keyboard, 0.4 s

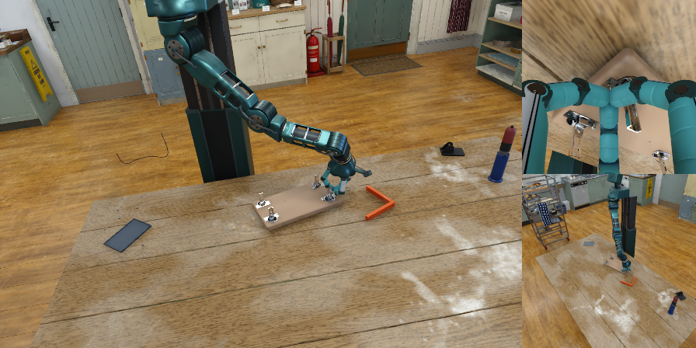R 186 826 1049, -20 98 5, -80 -13 -59, 0, tips 0 -8 136, 7 4 136, -8 4 136. Base. Camera 870, -6 56 82, 99 11 0

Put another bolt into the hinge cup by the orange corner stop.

> d1 f3 x1
